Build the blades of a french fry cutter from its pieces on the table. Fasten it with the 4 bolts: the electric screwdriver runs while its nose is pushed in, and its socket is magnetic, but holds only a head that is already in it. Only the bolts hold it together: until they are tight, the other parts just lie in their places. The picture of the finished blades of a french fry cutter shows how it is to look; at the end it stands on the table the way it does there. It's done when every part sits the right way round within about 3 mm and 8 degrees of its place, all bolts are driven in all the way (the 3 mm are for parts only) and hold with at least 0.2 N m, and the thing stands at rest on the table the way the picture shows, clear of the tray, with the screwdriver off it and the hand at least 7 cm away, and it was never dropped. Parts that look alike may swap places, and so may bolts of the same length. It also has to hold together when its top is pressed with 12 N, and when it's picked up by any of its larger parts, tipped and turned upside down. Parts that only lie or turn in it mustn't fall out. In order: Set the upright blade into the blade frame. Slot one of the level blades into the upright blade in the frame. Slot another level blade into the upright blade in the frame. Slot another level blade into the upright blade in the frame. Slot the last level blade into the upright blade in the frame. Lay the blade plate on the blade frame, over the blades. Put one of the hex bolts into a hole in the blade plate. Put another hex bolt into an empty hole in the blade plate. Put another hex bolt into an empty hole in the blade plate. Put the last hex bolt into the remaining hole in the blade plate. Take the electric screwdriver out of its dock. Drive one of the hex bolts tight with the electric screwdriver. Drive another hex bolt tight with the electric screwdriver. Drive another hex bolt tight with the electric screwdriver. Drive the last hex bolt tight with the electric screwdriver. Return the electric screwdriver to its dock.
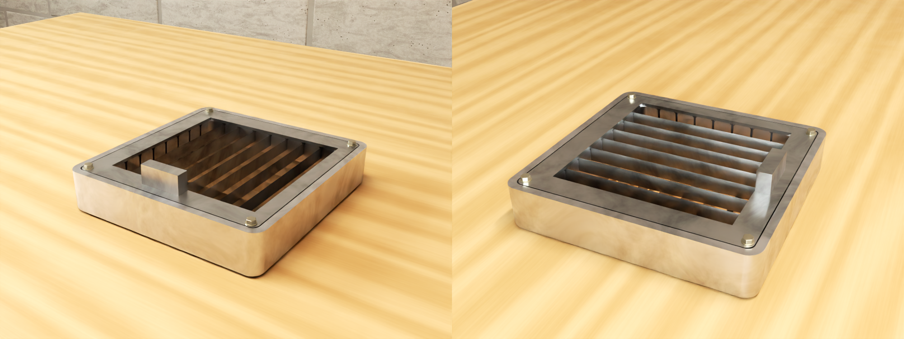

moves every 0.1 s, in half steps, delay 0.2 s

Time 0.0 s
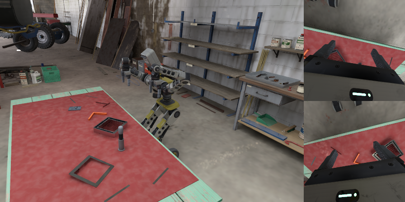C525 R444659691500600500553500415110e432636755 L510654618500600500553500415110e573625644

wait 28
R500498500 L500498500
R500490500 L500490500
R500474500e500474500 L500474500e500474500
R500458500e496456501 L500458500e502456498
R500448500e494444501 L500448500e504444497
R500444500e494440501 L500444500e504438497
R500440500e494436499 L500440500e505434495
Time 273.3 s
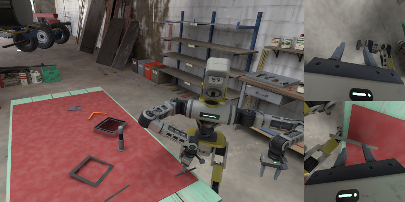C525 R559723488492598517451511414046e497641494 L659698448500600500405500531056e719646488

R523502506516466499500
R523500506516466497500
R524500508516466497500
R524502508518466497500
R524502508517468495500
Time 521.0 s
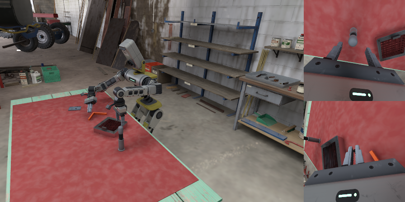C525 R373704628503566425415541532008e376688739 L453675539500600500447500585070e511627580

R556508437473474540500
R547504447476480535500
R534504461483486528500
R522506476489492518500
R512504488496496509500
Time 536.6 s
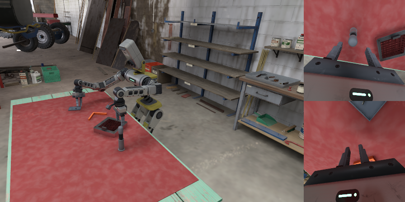C525 R335710672502597475554520582026e374684739 L452675539500600500447500585070e511627580

R450518562524554496500
R457518555520548496500
R468522538514536499500
R480526524510522500500
R490530512506510501500
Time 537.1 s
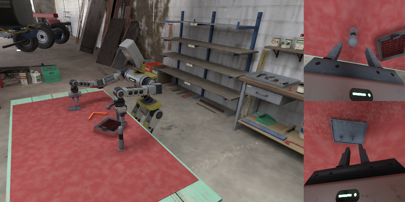C525 R322715689501600496588501547026e370678741 L452675539500600500447500585070e511627580

R497530505
R500522500
hold
R500500500500500500500
hold
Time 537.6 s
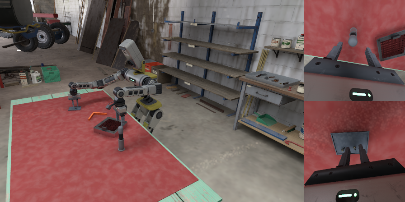C525 R319722692500600501593499537026e371679740 L452675539500600500447500585070e511627580

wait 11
R500500500500500500490
R500508500
R500518500500502500500
R500524500
R498520500498502500500
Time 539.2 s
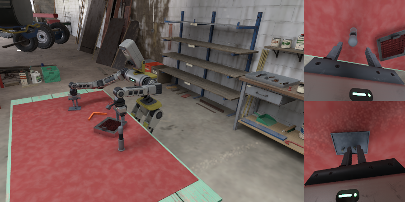C525 R319722692500600500593500537016e371679740 L452675539500600500447500585070e511627580

R500516500
R500512500
R500508500
hold
hold
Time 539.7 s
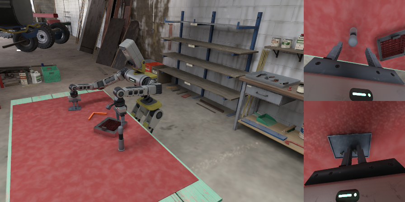C525 R319727692500600500593500536016e372681740 L452675539500600500447500585070e511627580

R500504500500500500484
hold
hold
hold
hold
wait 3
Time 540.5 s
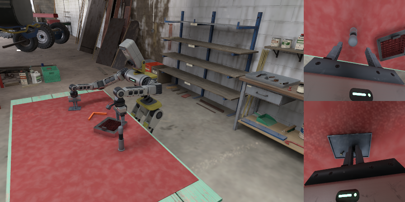C525 R318727692500600500593500536008e372681740 L453675539500600500447500585070e511627580

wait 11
R500506502502500500500
hold
R500504502
R502492502
R502478502
R504458497500498500500
R509446494498494498500
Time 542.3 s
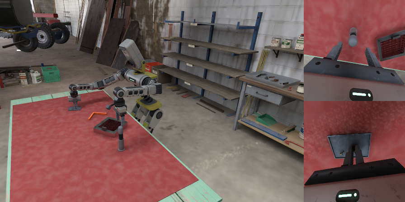C525 R319726693500600500593500536008e372681741 L452675539500600500447500585070e511627580

R520454488497480494500
R535470479494466491500e495488505
R550480471492454489500e494488511
R561482467488446488500e493482518
R567484464485442486500e493480518
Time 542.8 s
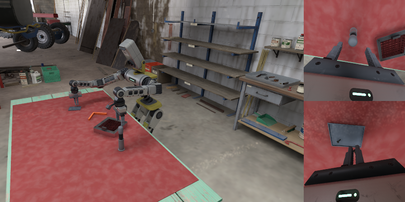C525 R325715689504600497585498553008e370677742 L452675539500600500447500585070e511627580

R565484464483442487500e492480514
R565486464482442489500
R562484462480442489500
R564484462480442489500
R564484462478442492500e497492496
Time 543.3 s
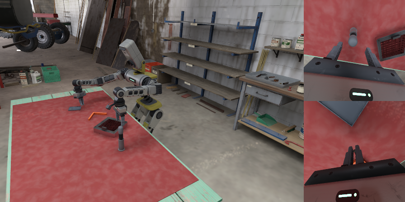C525 R342711679518598489544502590008e369673745 L452675539500600500447500585070e511627580

R567484464474444492500
R565484464472444493500
R567486464473444495500
R567486464471446495500
R565486464469448496500
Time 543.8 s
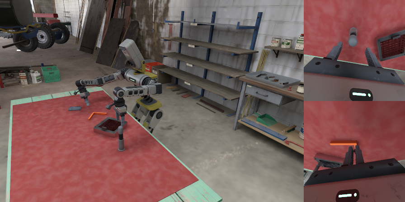C525 R360706669533592481492522597008e369674744 L452675539500600500447500585070e511627580

R563486464467448498500
R563488464465450498500
R563492464465450498500
R565496466464450501500
R567498464462452501500
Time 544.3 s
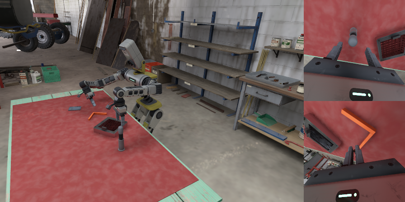C525 R378703659547585474450549571008e371678740 L453675539500600500447500585070e511627580

R565500464460454501500
R563502464458454502500
R563502464458456502500
R562504462456458504500
R564506462454458504500
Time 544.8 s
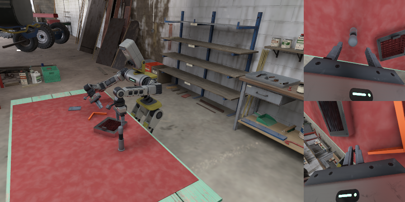C525 R395703649559574468427566520008e374685735 L452675539500600500447500585070e511627580

R565506464452460505500
R563506464452462507500
R560506463450464507500
R562506462450464507500
R565506464448466507500
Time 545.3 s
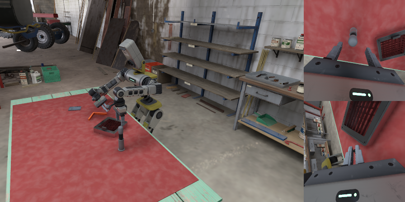C525 R413704639569562462427558463008e380692728 L452675539500600500447500585070e511627580

R562506462447468508500
R560508463447470510500
R557508467451474509500
R552506472455478508500
R539504481465482506500
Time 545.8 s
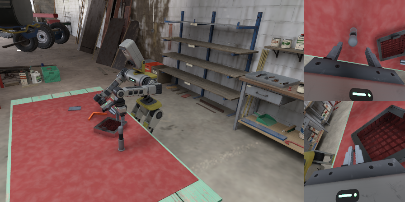C525 R430706628577548458443523422008e389700721 L452675539500600500447500585070e511627580

R528504485474488505500
R515504491486494502500
hold
hold
hold
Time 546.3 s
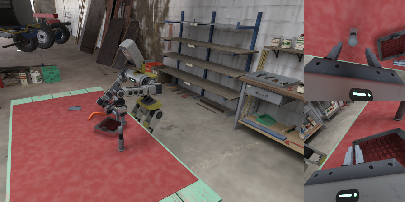C525 R438707624580541456452500412008e395703718 L452675539500600500447500585070e511627580

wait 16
R508500497
R519500492
R532502484
R542504476
R546508473
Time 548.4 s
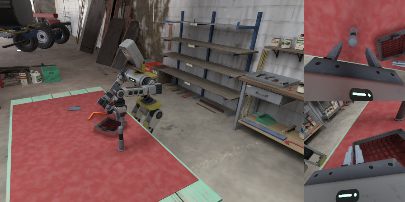C525 R440707623580541456452500412008e396703717 L452675539500600500447500585070e511627580

R545508478e528510477
R537510481
R524512487
R515516493
R508518497
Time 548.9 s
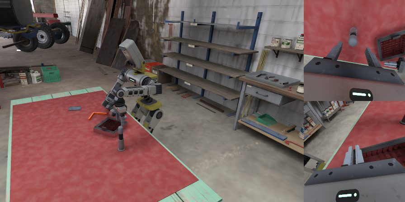C525 R452710617580541456452500412008e402705711 L453675539500600500447500585070e511627580

R506514497
hold
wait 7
R500502500
R500504500498500500500
hold
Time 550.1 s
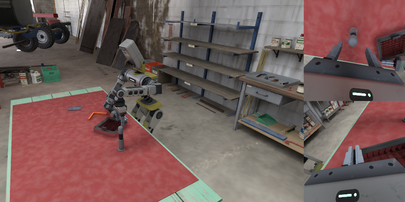C525 R453713616580541456452500412008e404706710 L452675539500600500447500585070e511627580

hold
R500502502
R502504502
hold
R502504498
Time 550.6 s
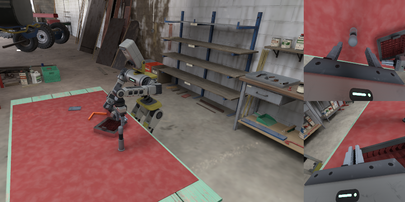C525 R453714616580541456452499412008e404706711 L452675539500600500447500585070e511627580

hold
R499504496
R502502498
R502500500
R502502502
R505502503
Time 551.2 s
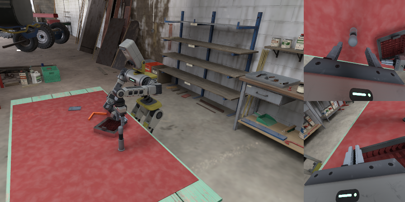C525 R453714616580541456452500412008e404706710 L452675539500600500447500585070e511627580

R504502501
R504504499
R504504497
hold
R506502497
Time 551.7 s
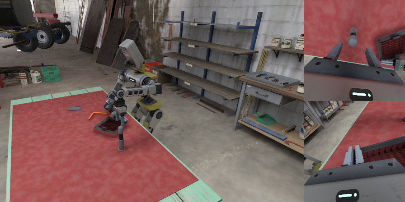C525 R453715616580541456452499412008e404706711 L452675539500600500447500585070e511627580

hold
R506502499
R508504499
R506504499
R504504499
hold
R504504499
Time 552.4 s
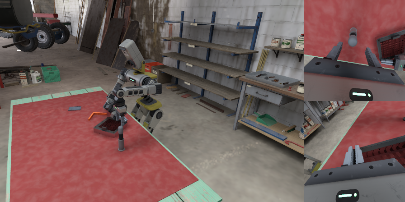C525 R453715616580541456452499412008e404706711 L452675539500600500447500585070e511627580

hold
R504502499
hold
hold
Re443462498
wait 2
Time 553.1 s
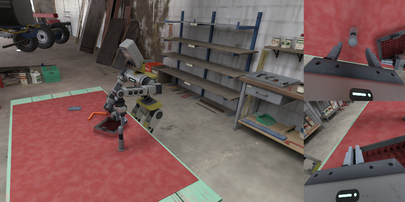C525 R453715616580541456452499412008e404706711 L452675539500600500447500585070e511627580

hold
R502502500500500500514
R502502500500500500509
hold
R502502500500500500500
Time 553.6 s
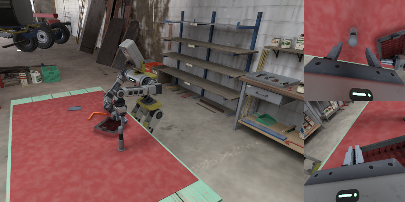C525 R453715616580540456452499412008e397702711 L452675539500600500447500585070e511627580

R500502500
hold
hold
R496490501
R491478506
